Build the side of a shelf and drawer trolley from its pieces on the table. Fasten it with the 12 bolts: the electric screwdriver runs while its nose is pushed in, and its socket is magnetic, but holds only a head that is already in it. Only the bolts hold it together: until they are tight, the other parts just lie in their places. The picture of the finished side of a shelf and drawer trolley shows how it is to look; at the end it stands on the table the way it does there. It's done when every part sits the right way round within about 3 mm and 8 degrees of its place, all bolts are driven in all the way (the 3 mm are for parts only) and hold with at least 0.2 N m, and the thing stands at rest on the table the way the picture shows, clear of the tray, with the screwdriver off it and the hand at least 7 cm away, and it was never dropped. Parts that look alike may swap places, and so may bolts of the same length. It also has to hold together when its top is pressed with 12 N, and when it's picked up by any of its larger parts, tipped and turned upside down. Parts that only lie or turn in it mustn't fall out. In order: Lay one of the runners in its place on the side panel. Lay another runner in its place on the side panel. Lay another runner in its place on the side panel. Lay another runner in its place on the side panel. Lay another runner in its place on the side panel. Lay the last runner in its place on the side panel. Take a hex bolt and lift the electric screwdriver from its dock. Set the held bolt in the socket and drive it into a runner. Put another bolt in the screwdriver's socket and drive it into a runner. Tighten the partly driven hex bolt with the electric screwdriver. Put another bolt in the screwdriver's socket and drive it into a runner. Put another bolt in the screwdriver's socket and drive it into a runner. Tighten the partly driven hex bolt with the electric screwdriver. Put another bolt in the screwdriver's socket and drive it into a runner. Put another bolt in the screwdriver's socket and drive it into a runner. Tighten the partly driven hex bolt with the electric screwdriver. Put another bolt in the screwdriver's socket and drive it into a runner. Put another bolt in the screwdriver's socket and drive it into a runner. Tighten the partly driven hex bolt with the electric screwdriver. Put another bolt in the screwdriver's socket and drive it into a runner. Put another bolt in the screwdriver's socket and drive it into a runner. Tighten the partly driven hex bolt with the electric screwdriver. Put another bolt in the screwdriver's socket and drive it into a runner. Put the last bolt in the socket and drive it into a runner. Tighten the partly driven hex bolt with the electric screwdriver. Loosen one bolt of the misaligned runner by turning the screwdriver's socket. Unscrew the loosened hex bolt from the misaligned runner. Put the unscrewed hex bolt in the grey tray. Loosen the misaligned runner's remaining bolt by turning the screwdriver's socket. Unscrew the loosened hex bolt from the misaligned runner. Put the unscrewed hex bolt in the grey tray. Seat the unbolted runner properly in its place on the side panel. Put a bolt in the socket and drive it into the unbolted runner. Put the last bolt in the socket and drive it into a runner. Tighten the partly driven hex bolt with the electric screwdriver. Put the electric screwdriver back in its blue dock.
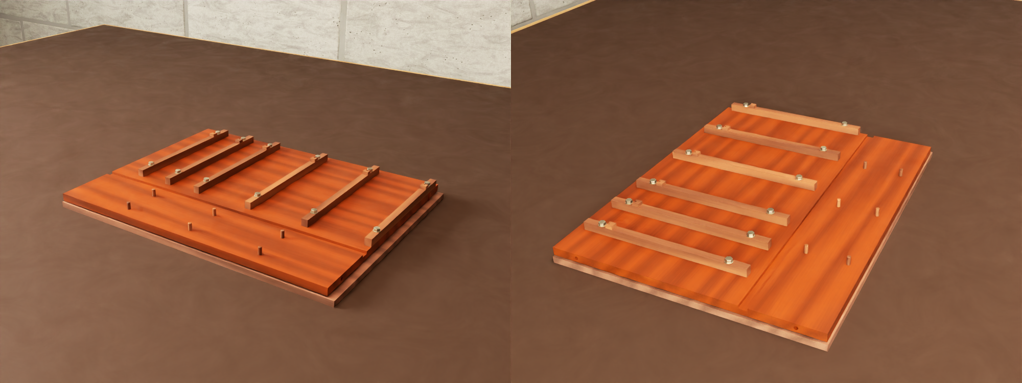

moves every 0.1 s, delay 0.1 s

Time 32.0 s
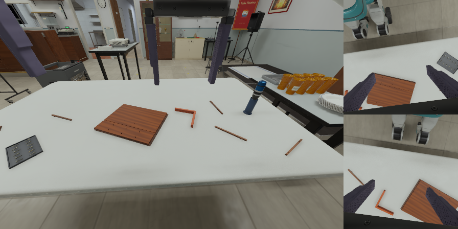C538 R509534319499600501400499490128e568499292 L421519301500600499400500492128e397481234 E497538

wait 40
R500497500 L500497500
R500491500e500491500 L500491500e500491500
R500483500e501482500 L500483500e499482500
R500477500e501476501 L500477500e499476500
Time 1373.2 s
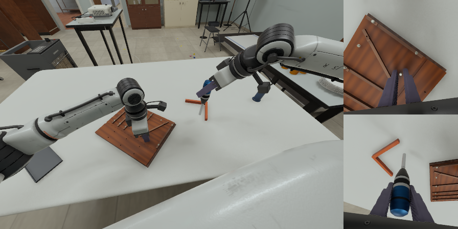C550 R533586348464584541425500434038e623536291 L470620311501600501526501404014e410562268 E480550

L500500500500534500500
L500500500500549500500e497490502
L500500500500553500500
L500499500500554500500
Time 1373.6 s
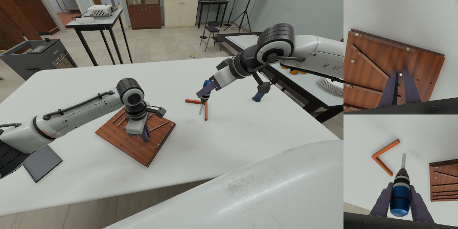C550 R533586348464584541425500434038e624536291 L469620311501600500482501402014e409560268 E480550

L500500499500554500500
L500500499500554500500e499490501
L500499499500554500500
L499500500500554500500
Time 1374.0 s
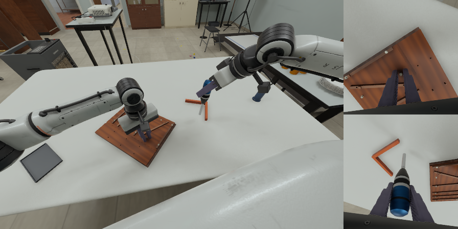C550 R533586348464584541425500434038e624536291 L469620312501600500415501447014e409557269 E480550

L499501500500554500500
L500500500500553501500
L500499500500553501500
L501500501500554500500e500491502
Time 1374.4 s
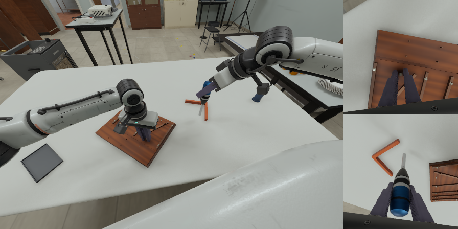C550 R533587348464584541425500434038e624536291 L470621313500600499403500526014e408555269 E480550

L500500501500554500500
L500500500500554500500
L500500499500554500500
L500500500500554500500
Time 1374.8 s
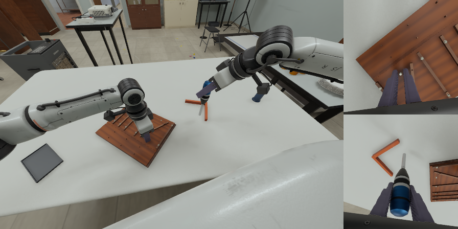C550 R533587348464584541425500434038e624536291 L471621313499600499454501589014e409552270 E480550

L500500500500554500500
L500499500500554500500e499493501
L500499499500554500500
L500500500500554500500
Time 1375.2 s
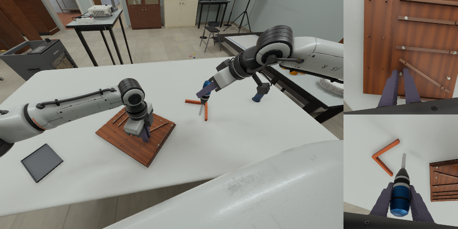C550 R533587348464584541425500434038e624536291 L472620312499600500535501594014e409549271 E480550

L500500500500554500500
L500500500500553500500e499494500
L500499500500553500500
L500500500500554500500
